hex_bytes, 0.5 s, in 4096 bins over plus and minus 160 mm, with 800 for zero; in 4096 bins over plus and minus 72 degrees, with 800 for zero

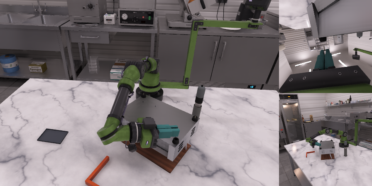R 126 452 484, 97 12 20, -21 1 98, 6. Camera 666, 1 53 85, 100 -2 0

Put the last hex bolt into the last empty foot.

8137FE8267F97F580AFFC
